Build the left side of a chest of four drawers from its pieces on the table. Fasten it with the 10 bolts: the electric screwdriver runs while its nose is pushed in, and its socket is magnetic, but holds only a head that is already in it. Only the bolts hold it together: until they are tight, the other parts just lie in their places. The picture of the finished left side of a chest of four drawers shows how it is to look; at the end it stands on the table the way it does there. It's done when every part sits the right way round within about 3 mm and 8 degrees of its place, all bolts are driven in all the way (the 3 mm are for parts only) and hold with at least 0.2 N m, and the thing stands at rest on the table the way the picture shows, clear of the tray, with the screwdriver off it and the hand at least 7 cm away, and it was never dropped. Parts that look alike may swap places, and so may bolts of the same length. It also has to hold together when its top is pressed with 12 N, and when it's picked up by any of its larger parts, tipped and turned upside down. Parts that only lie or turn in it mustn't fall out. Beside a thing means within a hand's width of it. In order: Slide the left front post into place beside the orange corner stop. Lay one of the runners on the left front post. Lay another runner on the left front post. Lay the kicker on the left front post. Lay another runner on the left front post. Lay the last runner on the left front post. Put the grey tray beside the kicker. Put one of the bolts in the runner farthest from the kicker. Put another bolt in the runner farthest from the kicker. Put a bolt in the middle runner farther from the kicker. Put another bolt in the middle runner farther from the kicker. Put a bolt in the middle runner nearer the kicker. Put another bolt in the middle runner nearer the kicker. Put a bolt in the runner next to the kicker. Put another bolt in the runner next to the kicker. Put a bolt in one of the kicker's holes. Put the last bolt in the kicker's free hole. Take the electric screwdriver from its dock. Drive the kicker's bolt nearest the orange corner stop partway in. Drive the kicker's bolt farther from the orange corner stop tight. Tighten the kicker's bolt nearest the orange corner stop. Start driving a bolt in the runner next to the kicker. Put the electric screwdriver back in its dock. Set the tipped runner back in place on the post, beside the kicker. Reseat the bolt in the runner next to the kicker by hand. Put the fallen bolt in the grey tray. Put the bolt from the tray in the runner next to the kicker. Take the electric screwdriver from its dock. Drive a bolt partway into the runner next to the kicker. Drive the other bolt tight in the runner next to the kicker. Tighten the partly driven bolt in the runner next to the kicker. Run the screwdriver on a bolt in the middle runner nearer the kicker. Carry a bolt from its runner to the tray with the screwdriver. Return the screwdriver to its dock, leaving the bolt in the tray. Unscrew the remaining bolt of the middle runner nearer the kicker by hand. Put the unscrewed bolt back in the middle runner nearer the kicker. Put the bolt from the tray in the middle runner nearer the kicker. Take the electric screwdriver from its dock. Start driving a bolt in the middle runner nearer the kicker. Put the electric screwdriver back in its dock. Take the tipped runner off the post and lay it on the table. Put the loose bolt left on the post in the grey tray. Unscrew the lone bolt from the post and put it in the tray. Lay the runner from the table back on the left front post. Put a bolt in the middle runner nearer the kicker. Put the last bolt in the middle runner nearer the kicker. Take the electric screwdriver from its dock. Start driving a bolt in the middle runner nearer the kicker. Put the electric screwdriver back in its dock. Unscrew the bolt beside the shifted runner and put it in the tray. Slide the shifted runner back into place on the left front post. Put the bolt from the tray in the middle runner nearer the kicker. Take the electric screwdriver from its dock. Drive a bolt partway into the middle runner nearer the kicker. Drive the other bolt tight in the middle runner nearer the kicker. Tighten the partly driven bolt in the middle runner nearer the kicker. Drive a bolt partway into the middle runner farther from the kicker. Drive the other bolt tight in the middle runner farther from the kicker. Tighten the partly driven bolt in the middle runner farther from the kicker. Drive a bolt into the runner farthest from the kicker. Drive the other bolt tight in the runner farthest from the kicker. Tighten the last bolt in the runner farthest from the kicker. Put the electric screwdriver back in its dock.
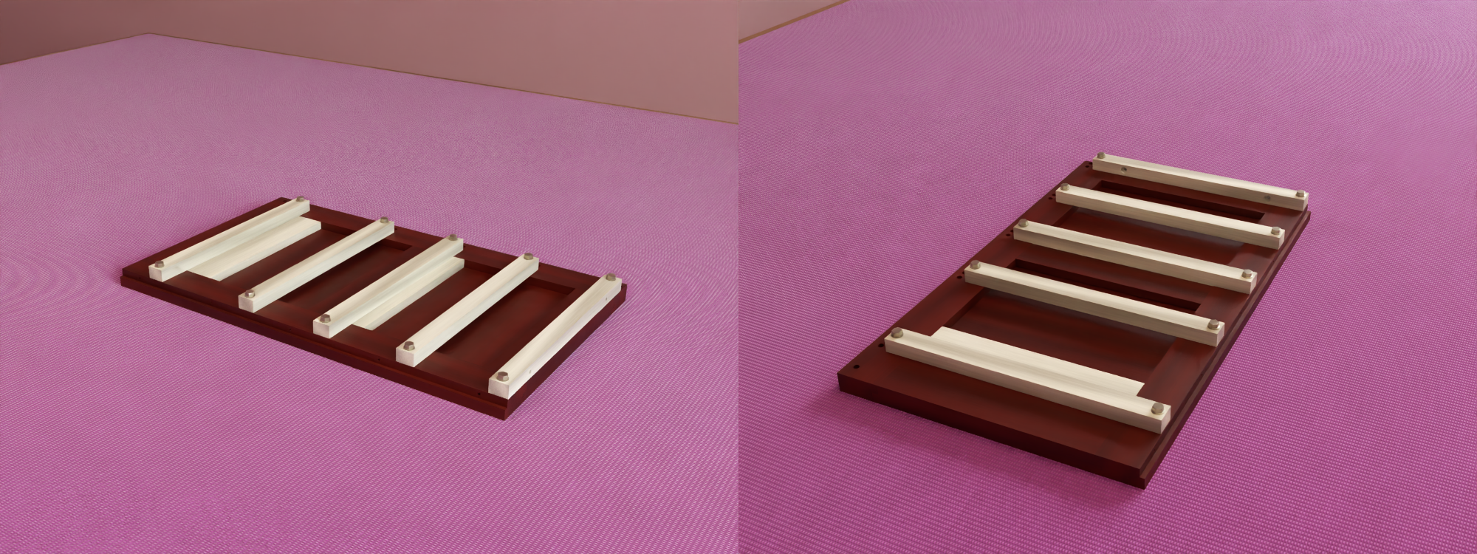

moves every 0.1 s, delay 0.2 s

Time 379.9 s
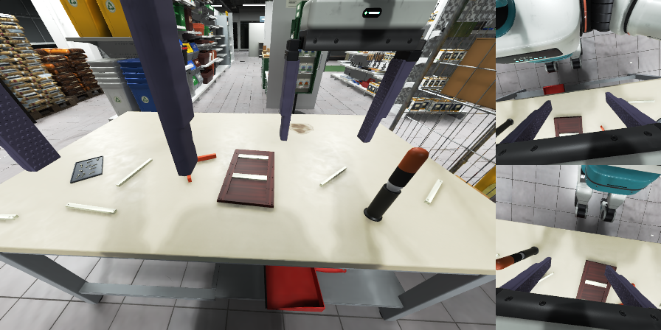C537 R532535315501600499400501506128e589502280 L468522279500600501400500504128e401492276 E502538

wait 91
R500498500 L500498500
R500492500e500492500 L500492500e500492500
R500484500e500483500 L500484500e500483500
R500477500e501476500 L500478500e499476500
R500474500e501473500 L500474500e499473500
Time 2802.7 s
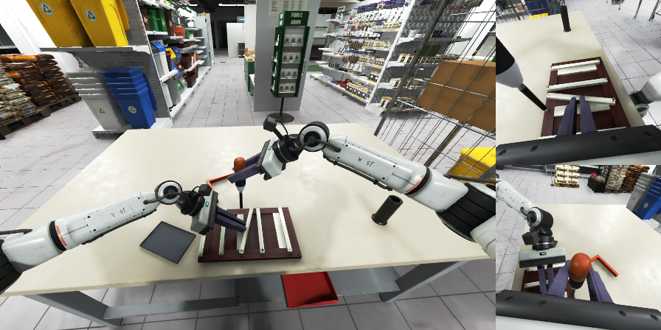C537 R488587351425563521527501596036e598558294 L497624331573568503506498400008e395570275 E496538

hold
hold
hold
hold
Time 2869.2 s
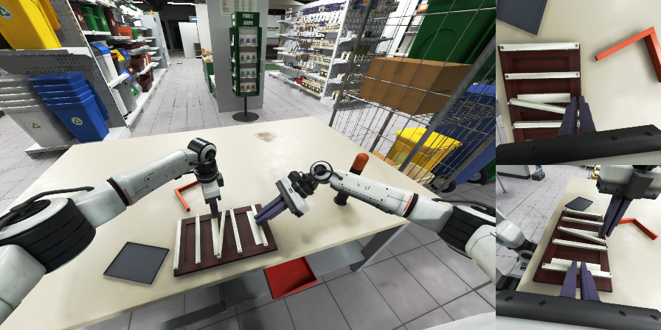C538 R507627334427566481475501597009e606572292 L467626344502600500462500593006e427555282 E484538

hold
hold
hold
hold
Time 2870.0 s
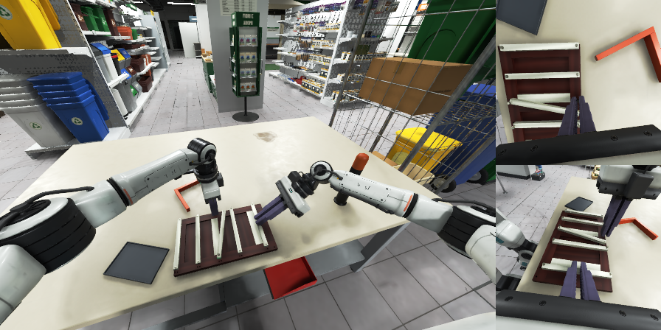C538 R507627334427566481475501597009e606572292 L467626344502600500462500593006e427555282 E484538

hold
hold
L501500500
L501500500500508500500
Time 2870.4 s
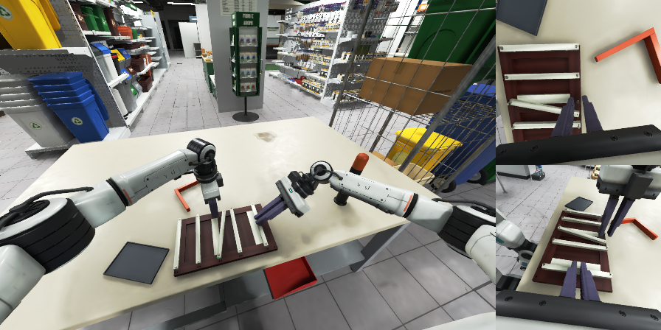C538 R507627334427566481475501597009e606572292 L466627344502600501462500593019e426555282 E484538

L501500500500527501500
L500500500500543501500
L500500501500549500500
L500500501500550499500
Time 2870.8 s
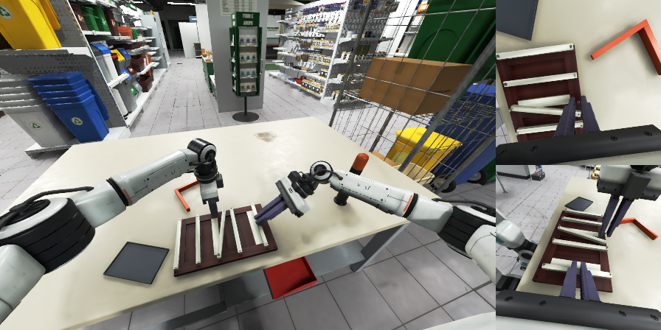C538 R507627334427566481475501597009e606572292 L466627344501600500480500598014e427555282 E484538

L500500500500550500500
L500500500500550500500
L501500500500550500500
L500500501500550500500
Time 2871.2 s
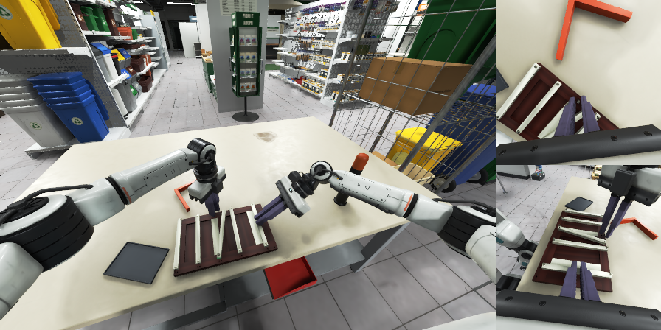C538 R507627334427566481475501597009e606572292 L466627345501600499552500586014e426554283 E484538

L500500501500550500500
L500500500500550500500
L500500500500550500500
L500500500500550500500
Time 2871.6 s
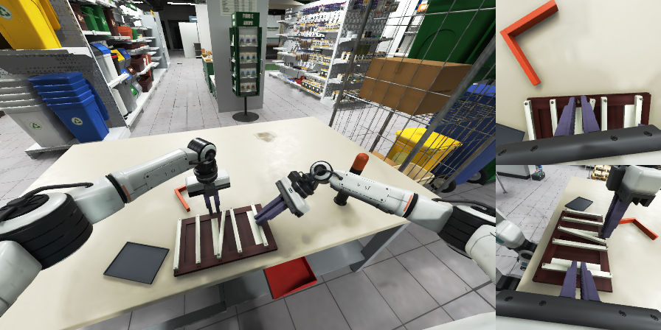C538 R507627334427566481475501597009e606572292 L466626347501600499596500527014e427553283 E484538

L500500500500550500500
L500501500500550500500
L499501501500550500500
L500500501500550500500
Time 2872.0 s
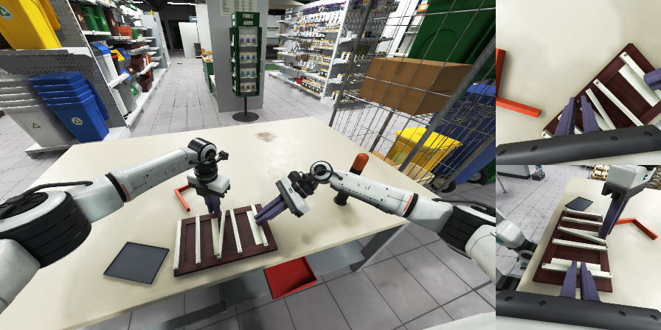C538 R507627334427566481475501597009e606572292 L468626347500600499588500453014e426552283 E484538

L500500500500550500500
L500500500500550500500
L500500500500550500500
L500500500500550500500
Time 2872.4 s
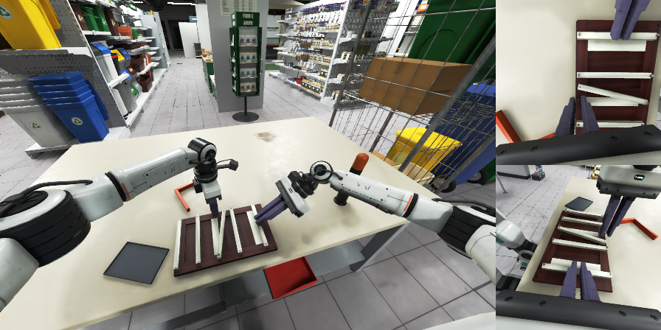C538 R507627334427566481475501597009e606572292 L469627347499600500532500405014e426551283 E484538

L500500500500550500500
L500500500499550500500
L500500500499550500500
L500500500500550500500
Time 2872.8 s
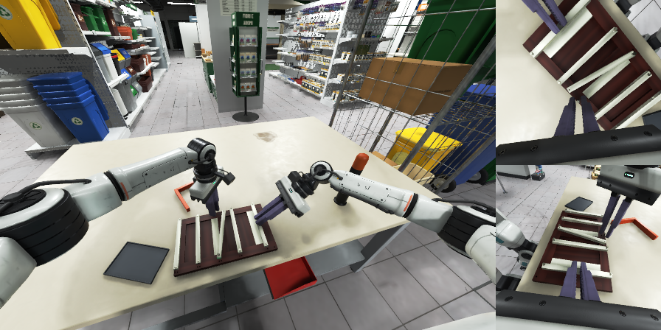C538 R507627334427566481475501597009e606572292 L469626345499600501458501409014e426551283 E484538

L500501500500550500500
L500501500500550500500
L500500500500550500500
L500500501500542500500
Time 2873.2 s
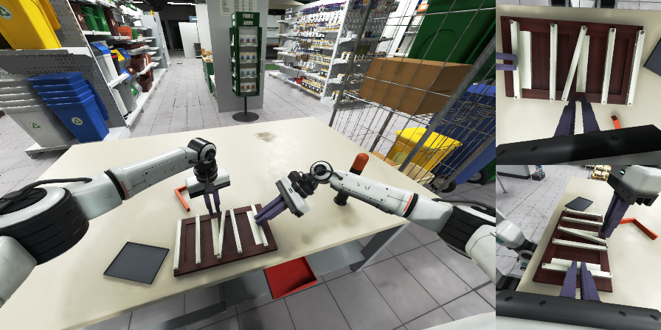C538 R507627334427566481475501597009e606572292 L469626344500600501407500462014e427550283 E484538

L500501501500522500500
hold
L500501500500501500500
L500500500500500500486
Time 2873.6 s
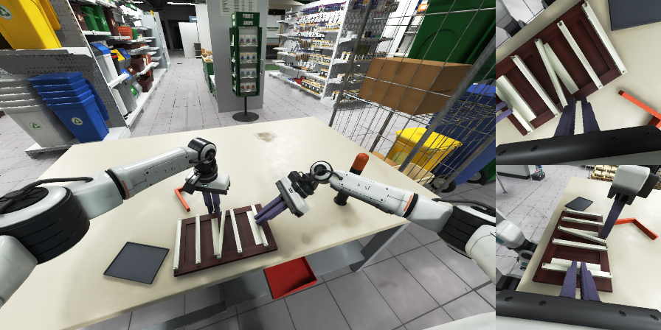C538 R507627334427566481475501597009e606572292 L468626344501600501402501518014e427550283 E484538

hold
hold
hold
hold
hold
